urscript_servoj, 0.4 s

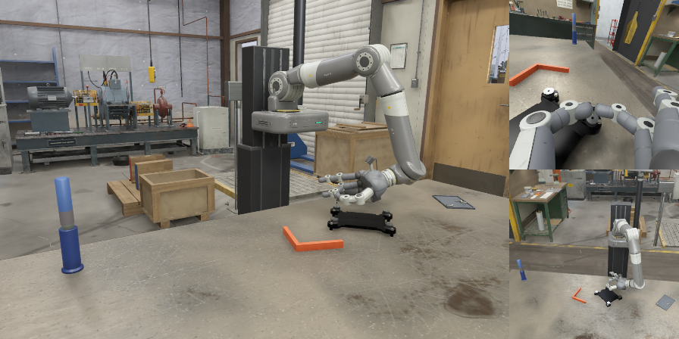R joints -12 71 7 93 -90 106 -137, 474 -89 62, -31 -90 -30, -95 30 7, 2, tips 0 -14 157, 30 106 171, 0 11 160, -30 106 170. Torso joints 796. Base. Camera 1328 -952 426, -83 52 -22, 53 85 0
servoj([-0.2030, 1.2433, 0.1304, 1.6241, -1.5652, 1.8448, -2.3937])
rq_move(252)
set_thumb([0.000, -0.014, 0.157])
set_index([0.030, 0.106, 0.171])
set_middle([0.000, 0.011, 0.160])
set_ring([-0.030, 0.106, 0.170])
set_torso([0.796])
set_base([0.000, 0.000, 0.0000])

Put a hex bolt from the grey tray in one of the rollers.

servoj([-0.2063, 1.2574, 0.1294, 1.6103, -1.5637, 1.8444, -2.3927])
rq_move(255)
set_thumb([0.000, -0.012, 0.156])
set_middle([0.000, 0.008, 0.158])
set_base([0.000, 0.000, 0.0004])
